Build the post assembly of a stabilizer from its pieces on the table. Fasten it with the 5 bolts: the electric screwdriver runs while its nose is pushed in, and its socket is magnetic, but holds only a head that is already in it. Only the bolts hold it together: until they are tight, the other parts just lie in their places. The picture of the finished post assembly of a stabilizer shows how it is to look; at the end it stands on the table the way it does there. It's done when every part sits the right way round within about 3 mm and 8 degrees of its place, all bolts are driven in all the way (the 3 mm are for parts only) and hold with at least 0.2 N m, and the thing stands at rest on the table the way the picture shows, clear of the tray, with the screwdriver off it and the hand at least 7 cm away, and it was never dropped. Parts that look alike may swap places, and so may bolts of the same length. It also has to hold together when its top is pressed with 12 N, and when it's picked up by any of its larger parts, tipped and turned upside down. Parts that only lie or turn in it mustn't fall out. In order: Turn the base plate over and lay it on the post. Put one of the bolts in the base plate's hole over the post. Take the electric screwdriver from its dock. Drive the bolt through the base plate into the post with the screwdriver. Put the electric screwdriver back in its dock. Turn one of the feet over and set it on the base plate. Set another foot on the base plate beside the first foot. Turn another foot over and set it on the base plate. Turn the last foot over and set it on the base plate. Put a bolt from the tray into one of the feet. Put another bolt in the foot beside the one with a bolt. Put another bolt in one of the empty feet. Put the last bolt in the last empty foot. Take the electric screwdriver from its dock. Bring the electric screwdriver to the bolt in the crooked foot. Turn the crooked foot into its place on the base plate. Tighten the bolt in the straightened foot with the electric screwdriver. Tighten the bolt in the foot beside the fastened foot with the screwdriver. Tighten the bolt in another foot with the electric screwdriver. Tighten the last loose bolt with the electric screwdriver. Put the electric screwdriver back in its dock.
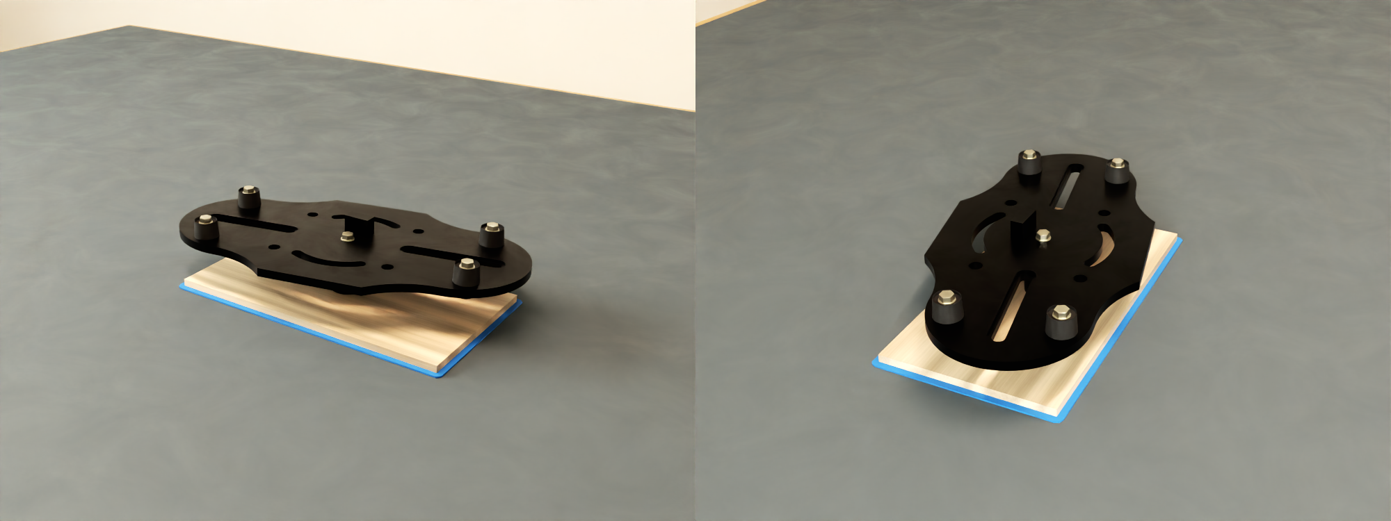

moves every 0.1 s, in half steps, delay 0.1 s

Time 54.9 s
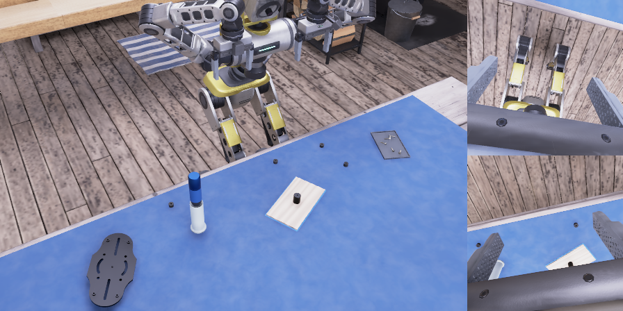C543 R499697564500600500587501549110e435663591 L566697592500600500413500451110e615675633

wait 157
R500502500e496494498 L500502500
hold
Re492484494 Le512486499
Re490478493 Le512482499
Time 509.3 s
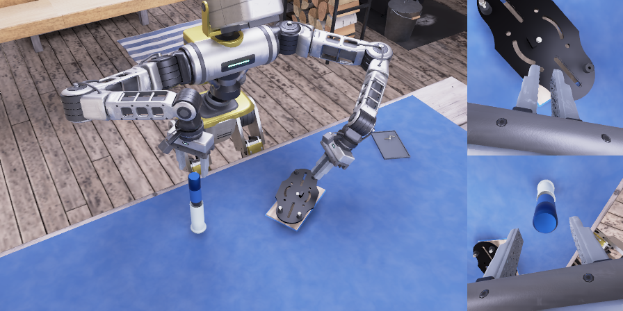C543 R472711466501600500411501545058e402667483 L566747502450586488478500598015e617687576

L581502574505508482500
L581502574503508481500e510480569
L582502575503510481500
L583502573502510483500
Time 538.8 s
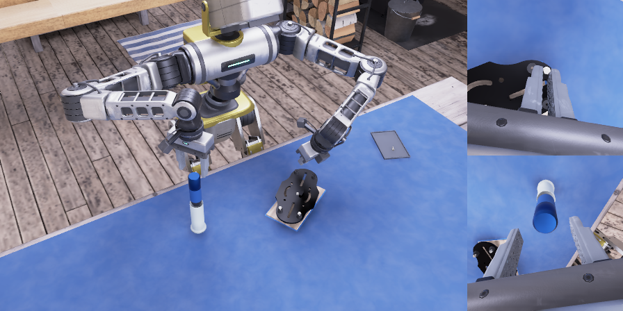C543 R472711466501600500411501545058e402667483 L552751514475589539585500553008e605693552

L491520495502502501500
hold
hold
hold
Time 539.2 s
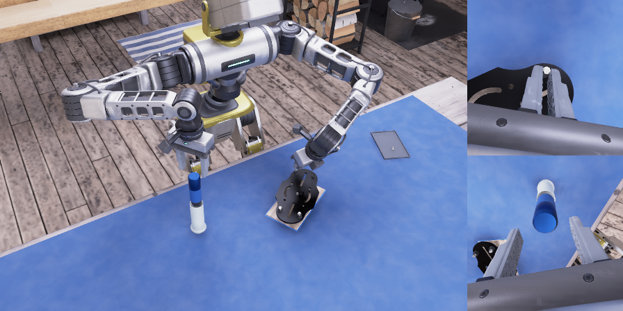C543 R472711466501600500411501545058e402667483 L551753514475588540586500552008e604694551

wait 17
L501502498
L501508498
L501514498499500502500e498500499
L501512498
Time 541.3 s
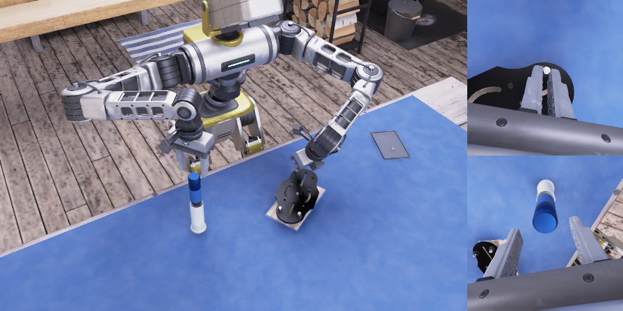C543 R472711466501600500411501545058e402667483 L551755513475588540586501552008e604694551

L501508498
L500506500
L500504500
L500504500
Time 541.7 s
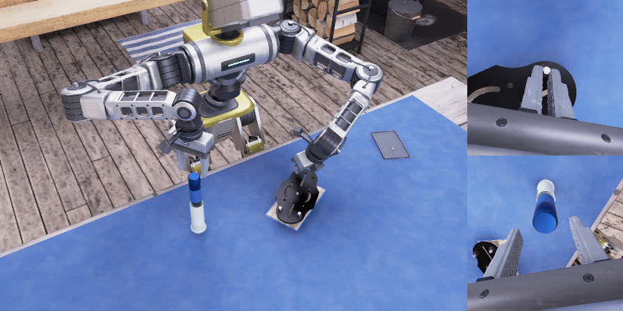C543 R472711466501600500411501545058e402667483 L552756513475588540586501552008e604695551

hold
hold
hold
hold
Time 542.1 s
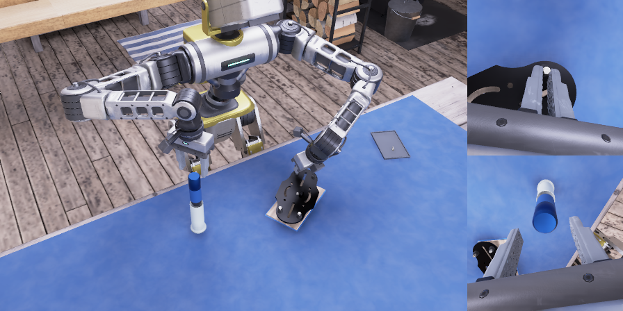C543 R472711466501600500411501545058e402667483 L552756513475588540586501552008e604695551

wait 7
L498500499
L497496501
hold
L500500500
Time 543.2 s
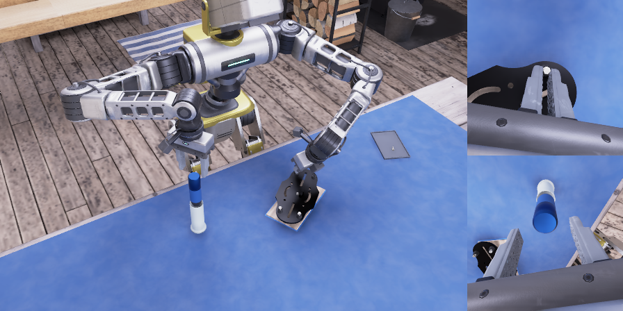C543 R472711466501600500411501545058e402667483 L551756513475588540586501552008e604695551

L503506499
L500508500
L500506500
hold
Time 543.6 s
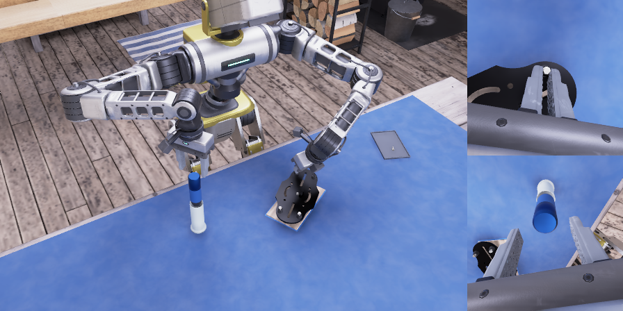C543 R472711466501600500411501545058e402667483 L551756513475588540585501552008e604695551

hold
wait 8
L500504500
L500506500
L500508500
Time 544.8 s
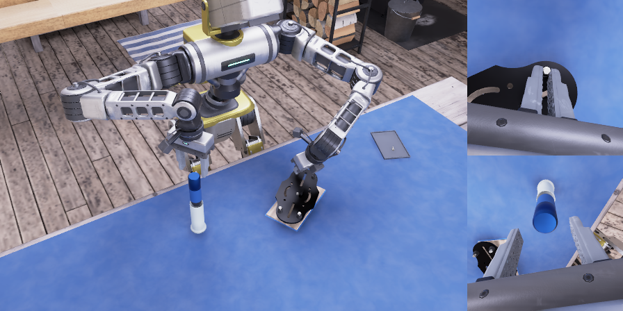C543 R472711466501600500411501545058e402667483 L551757513475588540585501552008e603695551

L498506499500500500515
L498502499500500500507
L500500500
hold
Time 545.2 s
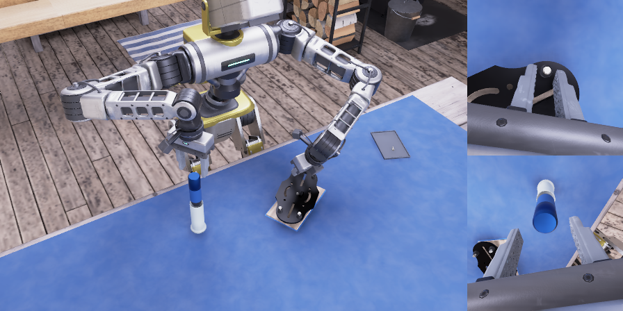C543 R472711466501600500411501545058e402667483 L551758513475588540586501552015e603696551

hold
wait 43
L500494500
L499480502
L507466504498496499500
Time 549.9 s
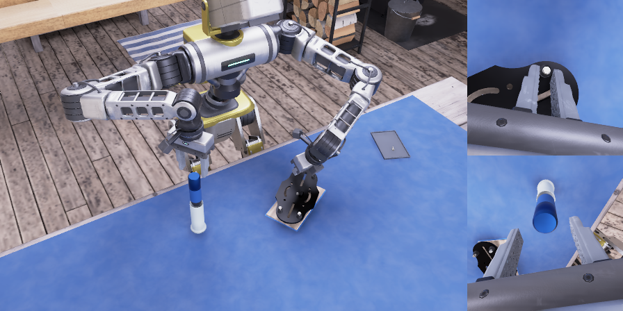C543 R472711466501600500411501545058e402667483 L551756513475588540586501552015e604695551

L520464509493486496500
L538472514487474491504
L558488523482462483500
L568502530481454481500e546476591
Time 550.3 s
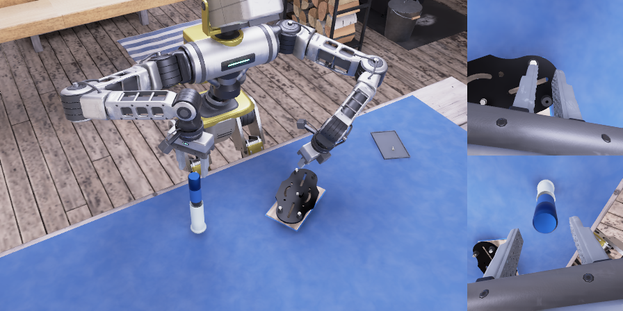C543 R472711466501600500411501545058e402667483 L559751516475593527575501566019e611691562

L571508532480450478500
L571508529481450476500
L571508532485450474500
L573508533488452473500
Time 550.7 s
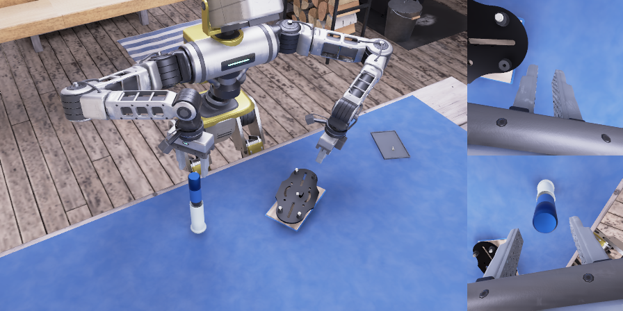C543 R472711466501600500411501545058e402666483 L576753524488599505542500591019e618687581

L574508531490452472500
L574508531493450471500
L571508532494450469500
L570510531497450469500
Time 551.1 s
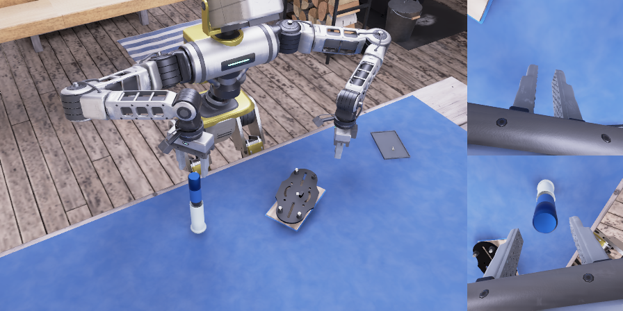C543 R472711466501600500411501545058e402666483 L590754530506600499511501599019e619686594

L566510529501450469500
L566508529506450469505
L569508528507452470500
L569506528508452468497e500498488
